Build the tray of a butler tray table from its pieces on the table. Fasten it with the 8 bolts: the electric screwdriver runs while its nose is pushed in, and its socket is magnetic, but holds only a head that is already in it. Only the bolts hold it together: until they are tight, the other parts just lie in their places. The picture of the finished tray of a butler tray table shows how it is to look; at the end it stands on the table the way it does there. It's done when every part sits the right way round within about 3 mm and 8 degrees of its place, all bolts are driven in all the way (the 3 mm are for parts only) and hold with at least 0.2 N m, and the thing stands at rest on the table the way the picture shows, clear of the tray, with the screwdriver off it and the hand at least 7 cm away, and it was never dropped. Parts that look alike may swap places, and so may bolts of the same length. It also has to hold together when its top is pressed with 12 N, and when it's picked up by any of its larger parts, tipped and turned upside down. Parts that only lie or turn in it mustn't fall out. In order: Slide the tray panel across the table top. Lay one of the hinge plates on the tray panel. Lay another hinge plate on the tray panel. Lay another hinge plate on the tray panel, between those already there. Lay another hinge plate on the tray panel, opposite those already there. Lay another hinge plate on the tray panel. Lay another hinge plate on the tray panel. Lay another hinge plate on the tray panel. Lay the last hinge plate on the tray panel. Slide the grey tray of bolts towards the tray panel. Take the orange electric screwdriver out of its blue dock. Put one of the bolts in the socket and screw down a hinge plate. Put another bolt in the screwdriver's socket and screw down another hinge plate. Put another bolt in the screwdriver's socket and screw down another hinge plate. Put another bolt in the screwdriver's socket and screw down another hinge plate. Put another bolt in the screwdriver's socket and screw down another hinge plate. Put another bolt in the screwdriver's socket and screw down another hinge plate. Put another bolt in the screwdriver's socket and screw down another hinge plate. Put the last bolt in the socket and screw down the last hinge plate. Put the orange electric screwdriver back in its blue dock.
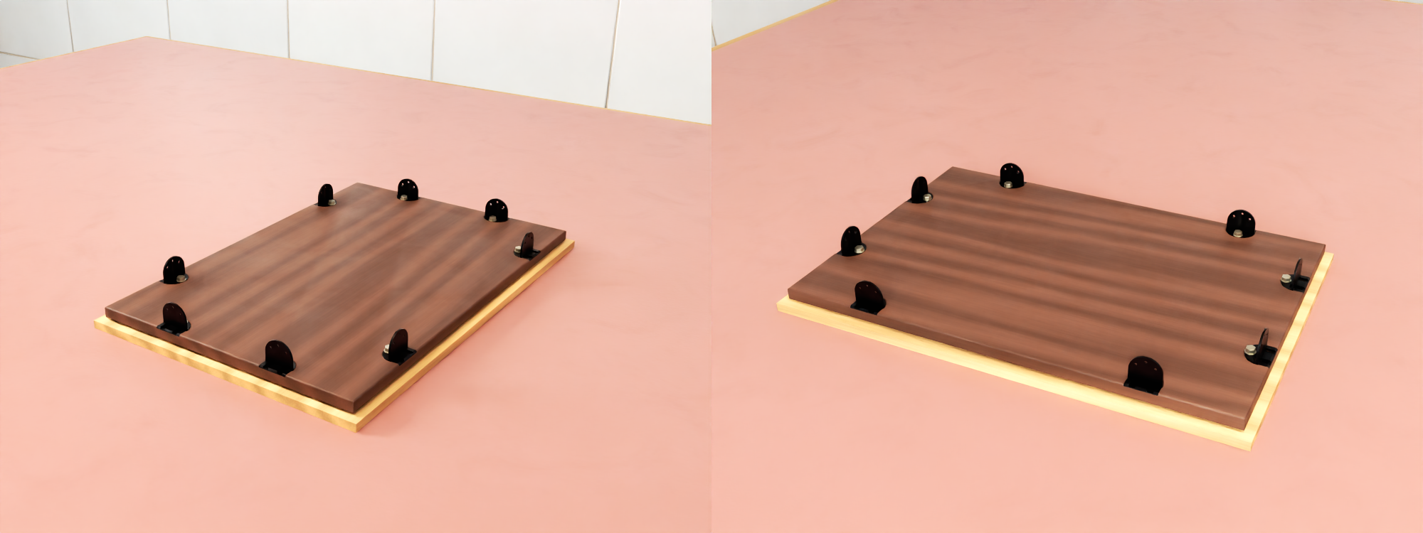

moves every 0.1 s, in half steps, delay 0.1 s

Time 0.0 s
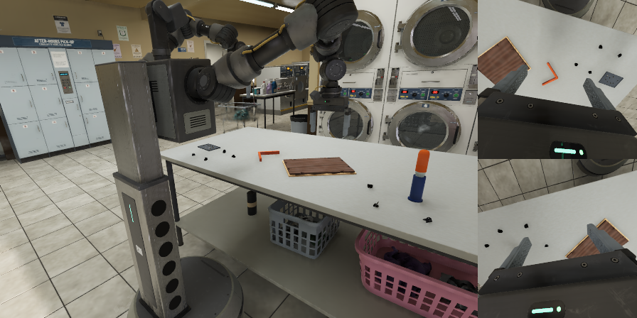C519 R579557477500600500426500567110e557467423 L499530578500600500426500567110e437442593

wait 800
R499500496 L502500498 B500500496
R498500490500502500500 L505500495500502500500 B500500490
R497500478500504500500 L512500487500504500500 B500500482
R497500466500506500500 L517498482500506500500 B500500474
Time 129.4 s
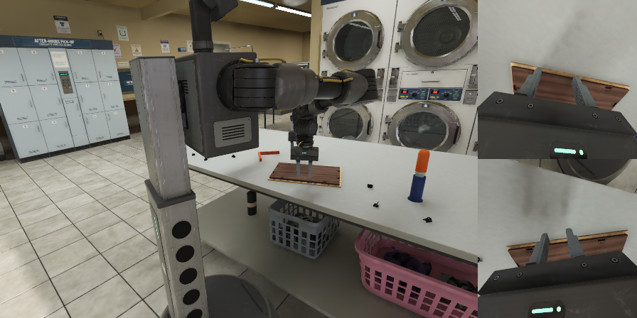C519 R566610500500600500404500528034e592516454 L574609571499600499593500464060e519517581

R579502429500486500500
R579504429500486500500
R579504429500486500500e527486416
R576504428500488500500
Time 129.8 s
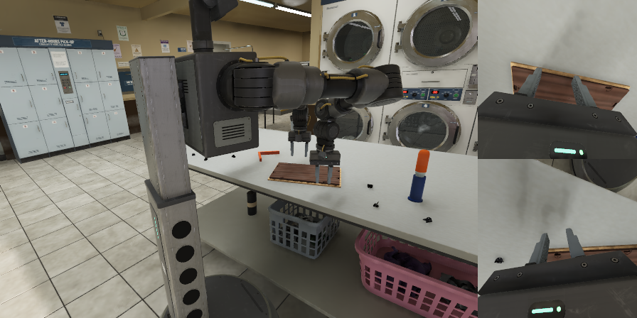C519 R582611486500600501402500519034e600514437 L574609571499600499593500464060e519517581

R578502427500488500500
R577504430500486500500
R578500436500486500500
R582498437500488500500e507484439
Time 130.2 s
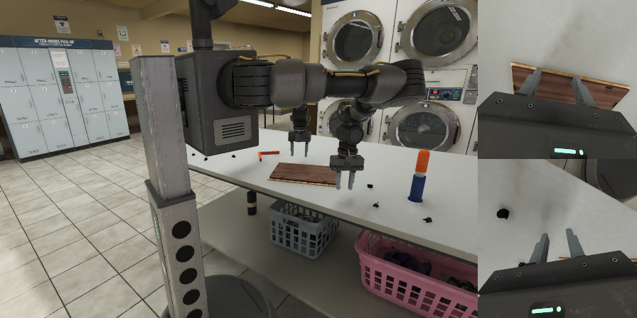C519 R598612472500600501400500509034e604512421 L574609571499600499593500464060e520516581

R584498434500488498500
R581500431500486498500
R579500429500486500500
R582502427500486500500
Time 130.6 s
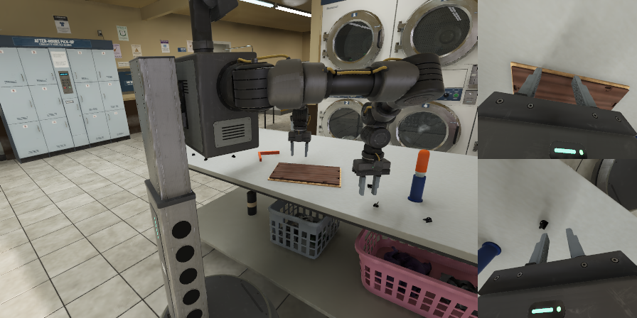C519 R614612458500600501400500500034e605510408 L574609571500600499593500464060e519517581

R583502428500488500500e498492464
R581502433500488498500
R581502431500486498500
R578504427500486500500
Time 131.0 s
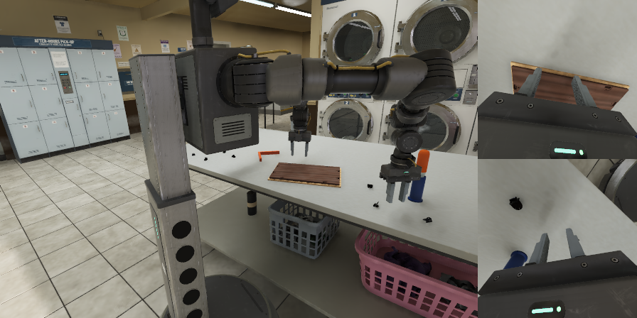C519 R631612444500600501400500491034e604508400 L574609571499600499593500464060e520516580

R575500430500488500500e498512480
R565500441500490498500
R550502456500492498500
R537500471500494498500
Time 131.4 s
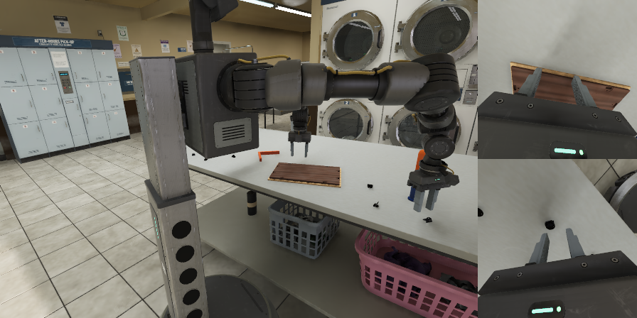C519 R645612431500600501402500482034e604511397 L574610571499600500593500464060e519517581

R517504484500496500500
R507500494
hold
R500500500
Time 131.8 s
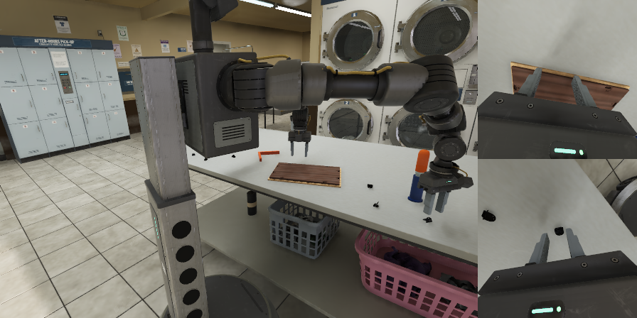C519 R649613428500600501402500480034e604512397 L574609571499600499593500464060e519517581

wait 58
R498502500
R498508498
R498516498
R497526497498500500500
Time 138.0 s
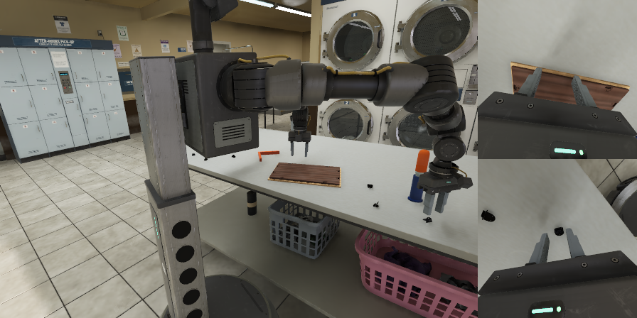C519 R648614428500600501402500480034e604512397 L574609571499600499593500464060e519517581

R497534497
R500536498
R500528498
R500518498e498522498
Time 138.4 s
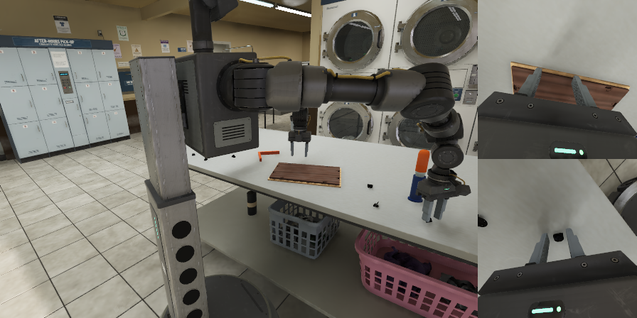C519 R648620427500600500402500480034e604516399 L574609571499600499593500464060e519517581

R500508498
hold
hold
R500500500500500500466
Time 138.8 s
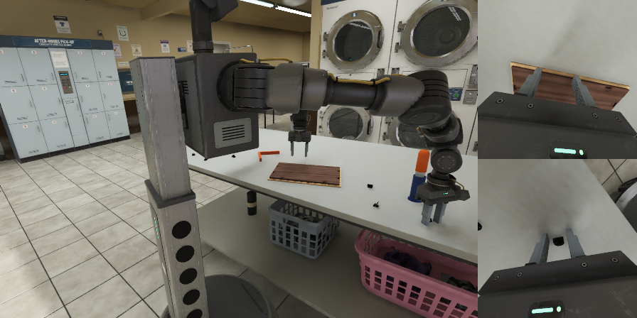C519 R648622427500600500402500480034e604519399 L574609571499600499593500464060e519517581

hold
R500500500
hold
hold
hold
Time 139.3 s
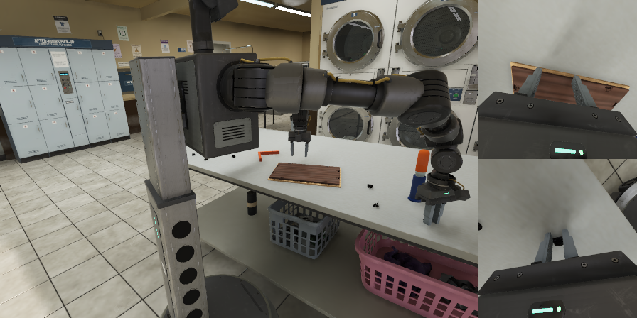C519 R648622427500600500402500480020e604519399 L574609571499600499593500464060e519517581

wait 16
R500498500 L500500500500500500460
R500494500 L499496496498502498460
R500484500 L497494488495504497460
R495472505 L495490477490510492468
R490460510502500500500 L492486463483516489500e472492533
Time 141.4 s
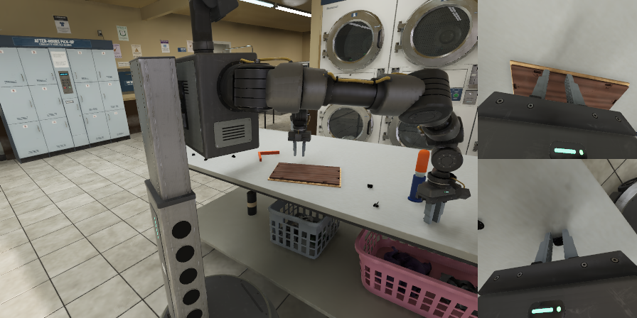C519 R648620427500600500402500480020e604519399 L574609570501600497592498462024e519517582

R479458523507498503500 L491480451478520484500
R469462537512496508500 L491476441473524481500
R453474555517494511500 L492472436472526477500
R436484573521492512500 L492472436472528475500
